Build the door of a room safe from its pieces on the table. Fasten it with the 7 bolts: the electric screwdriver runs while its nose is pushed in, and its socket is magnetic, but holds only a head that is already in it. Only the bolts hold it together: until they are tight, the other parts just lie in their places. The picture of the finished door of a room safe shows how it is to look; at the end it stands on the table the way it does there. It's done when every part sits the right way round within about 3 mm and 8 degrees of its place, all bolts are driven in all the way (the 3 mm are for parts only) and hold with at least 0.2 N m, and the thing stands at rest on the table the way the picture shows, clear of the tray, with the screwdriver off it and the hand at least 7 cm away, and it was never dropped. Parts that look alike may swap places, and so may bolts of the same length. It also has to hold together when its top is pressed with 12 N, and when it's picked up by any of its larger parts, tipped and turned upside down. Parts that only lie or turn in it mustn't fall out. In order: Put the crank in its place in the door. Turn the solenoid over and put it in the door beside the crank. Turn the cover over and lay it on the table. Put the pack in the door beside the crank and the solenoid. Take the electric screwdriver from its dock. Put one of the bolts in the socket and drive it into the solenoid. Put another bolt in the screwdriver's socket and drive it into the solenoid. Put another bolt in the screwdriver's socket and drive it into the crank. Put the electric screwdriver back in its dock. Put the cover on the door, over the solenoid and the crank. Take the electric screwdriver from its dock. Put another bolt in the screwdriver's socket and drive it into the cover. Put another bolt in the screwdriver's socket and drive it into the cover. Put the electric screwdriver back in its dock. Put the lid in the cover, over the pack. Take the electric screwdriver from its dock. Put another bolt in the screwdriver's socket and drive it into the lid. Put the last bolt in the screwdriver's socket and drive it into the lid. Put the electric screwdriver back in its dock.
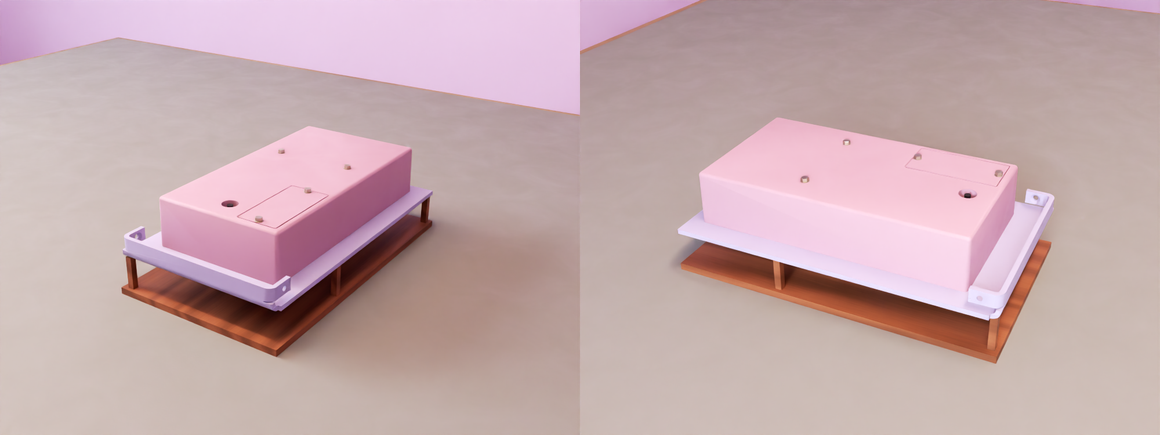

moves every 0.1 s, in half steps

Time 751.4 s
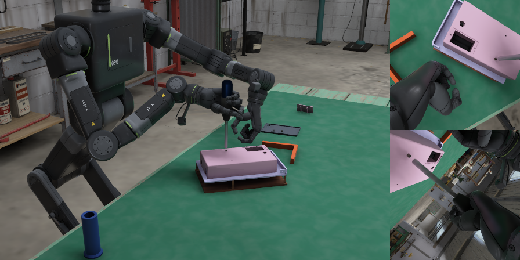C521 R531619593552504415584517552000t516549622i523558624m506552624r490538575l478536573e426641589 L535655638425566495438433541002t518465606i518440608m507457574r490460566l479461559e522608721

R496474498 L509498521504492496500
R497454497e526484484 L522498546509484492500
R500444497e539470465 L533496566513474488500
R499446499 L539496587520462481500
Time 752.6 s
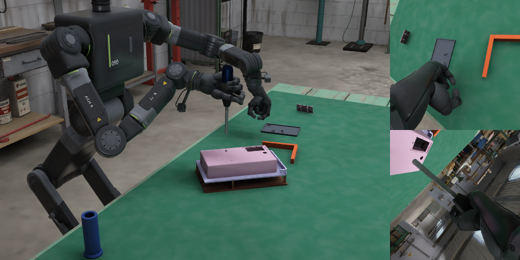C521 R531607593552504415584517552000t516549622i523558624m506552624r490538575l478536573e434636584 L559654684472595486420468449002t518465606i518440608m507457574r490460566l479461559e517596749

L550490596532440470500
L549494594532442470500
L543504591532446472500
L539516584527452477500
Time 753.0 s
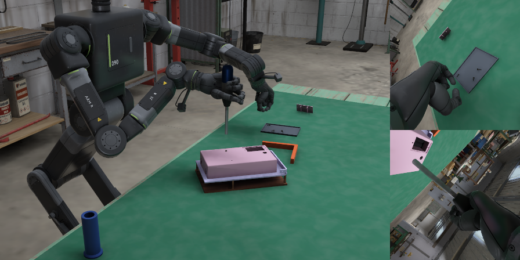C521 R531607593552503415584517552000t516549622i523558624m506552624r490538575l478536573e434636584 L569654703494600500443497418002t518465606i518440608m507457574r490460566l479461559e517596750

L535526577523458481500
L524536554516472485500e500512489
L513542531510484490500
L505542511504492496500
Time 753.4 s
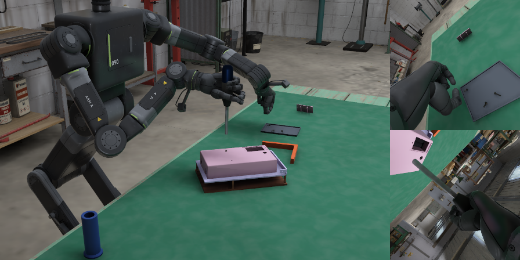C521 R531607593552503415584517552000t516549622i523558624m506552624r490538575l478536573e434635584 L575660715503599511462512408002t518465606i518440608m507457574r490460566l479461559e517598748

L501536504
L499518501
L497504500
hold
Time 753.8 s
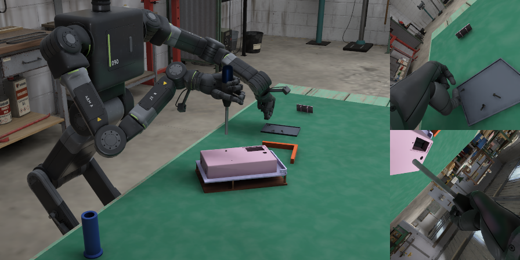C521 R531607593552503415584517552000t516549622i523558624m506552624r490538575l478536573e434636584 L575666715503599512464512407002t518465606i518440608m507457574r490460566l479461559e516601746

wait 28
L497498500t500502500i500499500
L499506501501502499500
L497518503501504499500
L496530504500508500500
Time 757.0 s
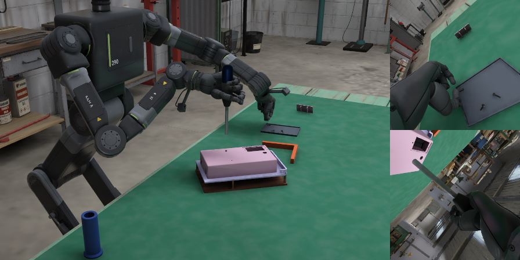C521 R531607593552504415584517552000t516549622i523558624m506552624r490538575l478536573e434635584 L575667716504599512463513408004t518467606i518439608m507457574r490460566l479461559e516601746

L494538506500508500500
L496534504
L497524500499502499500
L499510499
